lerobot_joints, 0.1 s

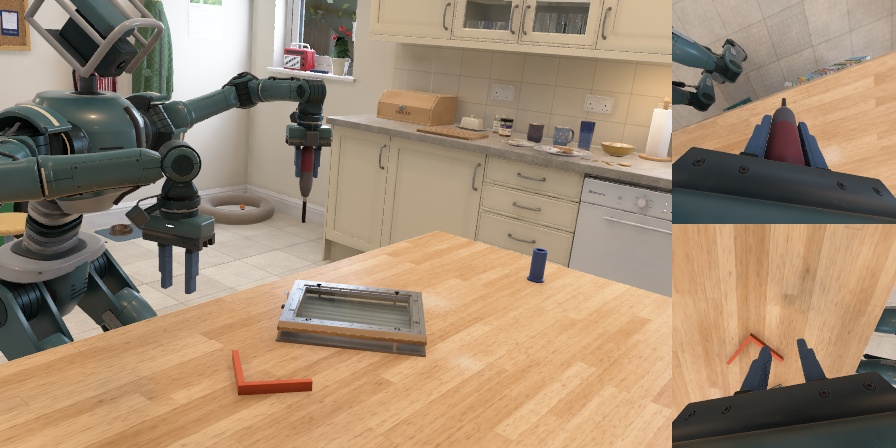R joints 95 66 -87 105 -86 97 135, 436 -332 196, 0 0 -100, -100 10 0, 36. L joints 126 62 -114 101 108 -95 158, 436 332 268, 0 0 -100, 86 52 0, 35. Torso joints 340. Base. Camera 947 -1253 614, -25 93 -28, 96 28 7
{"right_j1.pos": 94.7, "right_j2.pos": 66.3, "right_j3.pos": -86.9, "right_j4.pos": 105.3, "right_j5.pos": -86.3, "right_j6.pos": 96.7, "right_j7.pos": 135.1, "right_grip.pos": 33, "left_j1.pos": 125.8, "left_j2.pos": 62.1, "left_j3.pos": -113.9, "left_j4.pos": 101.2, "left_j5.pos": 107.6, "left_j6.pos": -95.1, "left_j7.pos": 157.5, "left_grip.pos": 32, "t1.pos": 340.0, "forward.pos": 0.0, "left.pos": 0.0, "turn_left.pos": 0.0}

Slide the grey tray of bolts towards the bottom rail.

{"right_j1.pos": 94.7, "right_j2.pos": 66.2, "right_j3.pos": -86.9, "right_j4.pos": 105.3, "right_j5.pos": -86.4, "right_j6.pos": 96.7, "right_j7.pos": 135.1, "right_grip.pos": 33, "left_j1.pos": 125.9, "left_j2.pos": 62.0, "left_j3.pos": -113.9, "left_j4.pos": 101.0, "left_j5.pos": 107.7, "left_j6.pos": -95.2, "left_j7.pos": 157.4, "left_grip.pos": 1, "t1.pos": 340.1, "forward.pos": -3.1, "left.pos": -8.8, "turn_left.pos": 0.9}
